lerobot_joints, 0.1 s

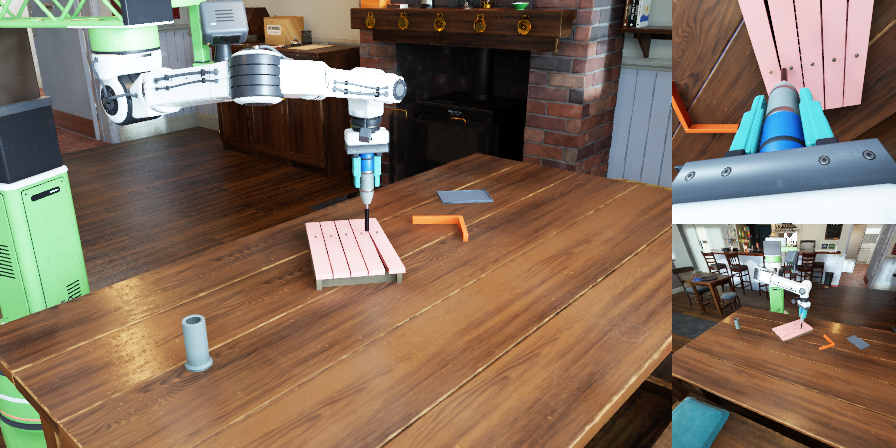R joints 16 101 -102 88 -79 78 128, 779 246 171, 0 0 -100, -85 -52 0, 35. Torso joints 352. Base. Camera 1328 -1084 625, -40 84 -36, 91 42 -3
{"j1.pos": 16.0, "j2.pos": 100.7, "j3.pos": -102.3, "j4.pos": 87.8, "j5.pos": -78.6, "j6.pos": 78.4, "j7.pos": 128.2, "grip.pos": 37, "t1.pos": 352.3, "forward.pos": 0.0, "left.pos": 0.0, "turn_left.pos": 0.0}

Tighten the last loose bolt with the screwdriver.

{"j1.pos": 14.5, "j2.pos": 100.3, "j3.pos": -102.3, "j4.pos": 84.1, "j5.pos": -78.3, "j6.pos": 78.7, "j7.pos": 126.1, "grip.pos": 0, "t1.pos": 352.5, "forward.pos": 0.0, "left.pos": 0.0, "turn_left.pos": 0.0}
